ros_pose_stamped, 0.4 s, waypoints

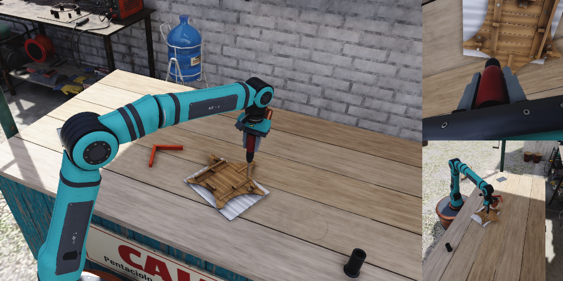R 699 -408 952, -1 0 -100, 7 100 0, 34. Base. Camera -267 -667 1732, 73 32 -61, 41 -91 2
pose: {position: {x: 0.6992, y: -0.4084, z: 0.9523}, orientation: {x: -0.036, y: -0.999, z: 0.001, w: 0.006}}
gripper: {position: 0.0341}
base: {forward: 0.0000, left: 0.0000, turn_left: 0.000}

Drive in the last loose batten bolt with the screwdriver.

pose: {position: {x: 0.7023, y: -0.4095, z: 0.9387}, orientation: {x: -0.036, y: -0.999, z: 0.001, w: 0.006}}
gripper: {position: 0.0243}
